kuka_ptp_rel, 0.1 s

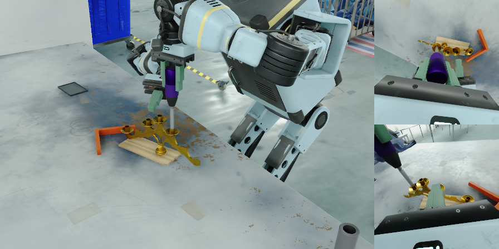R joints 78 30 -70 130 5 -61 53, 486 28 895, 72 61 -34, 65 -76 0, 0. L joints 132 33 -80 105 102 -103 -86, 476 132 1005, 2 0 -100, 35 -94 0, 36. Torso joints 347. Base. Camera 1000 1012 1442, -48 -73 -48, -84 54 1

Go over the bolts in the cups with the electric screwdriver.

R: GRIP(0.2)
L: PTP_REL {A1 0.31, A2 -0.08, A3 0.27, A4 -0.29, A5 0.33, A6 -0.39, A7 -0.09}
L: GRIP(0.3)
